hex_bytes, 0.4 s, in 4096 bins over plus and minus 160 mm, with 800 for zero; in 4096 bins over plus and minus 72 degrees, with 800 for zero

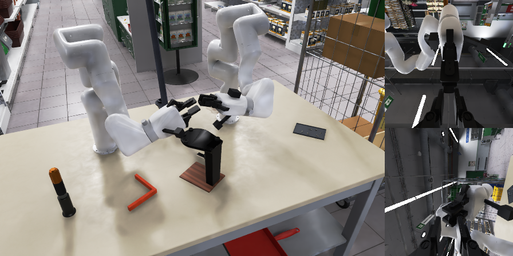R -18 504 890, 86 -37 34, 35 93 14, 28. L 38 492 913, -88 -34 -34, 36 0 -93, 18. Camera 856, -1 55 83, 100 3 0

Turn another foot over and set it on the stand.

76479951F7577FD7FBA1B9966C672A803A867FBDDA
